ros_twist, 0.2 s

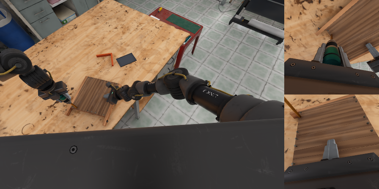R 474 218 47, 25 74 -63, 95 -32 0, 0. L 412 407 175, -2 1 -100, 34 -94 -1, 35. Base. Camera 109 -6 794, 44 -3 -90, -6 -100 0

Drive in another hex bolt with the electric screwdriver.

right_twist: {linear: {x: 0.000, y: 0.000, z: 0.000}, angular: {x: 0.00, y: 0.00, z: 0.00}}
right_gripper: {position: 0.000}
left_twist: {linear: {x: 0.000, y: 0.000, z: 0.000}, angular: {x: 0.00, y: 0.00, z: 0.00}}
left_gripper: {position: 0.020}
cmd_vel: {linear: {x: 0.000, y: 0.000}, angular: {z: 0.00}}
